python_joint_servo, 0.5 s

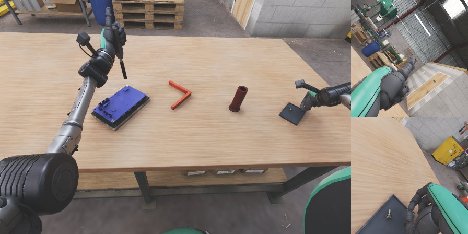R joints -3 69 6 69 43 -43 45, 433 -727 18, 6 -8 -100, 62 -78 10, 0, tips 18 40 106, 19 54 107, 6 45 63, -10 43 56, -22 42 51. L joints 60 -14 -6 38 120 -22 -34, 769 -72 275, 34 -93 16, -92 -36 -16, 0, tips 67 -95 80, 22 -41 77, 5 -36 72, -11 -35 70, -29 -44 74. Torso joints 231. Base. Head -18 42. Camera 140 -26 518, 61 -23 -76, -31 -95 4
right.servo_j([-0.052, 1.204, 0.101, 1.210, 0.746, -0.745, 0.787])
right.gripper.move(0.000)
right.move_thumb(0.018, 0.040, 0.106)
right.move_index(0.019, 0.054, 0.107)
right.move_middle(0.006, 0.045, 0.063)
right.move_ring(-0.010, 0.043, 0.056)
right.move_little(-0.022, 0.042, 0.051)
left.servo_j([1.043, -0.237, -0.096, 0.668, 2.090, -0.380, -0.588])
left.gripper.move(0.000)
left.move_thumb(0.067, -0.095, 0.080)
left.move_index(0.022, -0.041, 0.077)
left.move_middle(0.005, -0.036, 0.072)
left.move_ring(-0.011, -0.035, 0.070)
left.move_little(-0.029, -0.044, 0.074)
torso.move(0.231)
base.move(0.000, 0.000, 0.000)
head.move(-0.316, 0.732)

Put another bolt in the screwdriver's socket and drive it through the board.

right.servo_j([-0.146, 1.230, 0.187, 1.273, 0.755, -0.763, 0.805])
right.move_thumb(0.020, 0.051, 0.100)
right.move_index(0.022, 0.041, 0.096)
right.move_middle(0.006, 0.044, 0.063)
right.move_little(-0.021, 0.042, 0.051)
left.servo_j([1.041, -0.234, -0.105, 0.675, 2.084, -0.373, -0.578])
left.move_thumb(0.065, -0.095, 0.080)
left.move_index(0.022, -0.041, 0.074)
left.move_middle(0.006, -0.037, 0.067)
left.move_ring(-0.011, -0.036, 0.066)
left.move_little(-0.029, -0.044, 0.073)
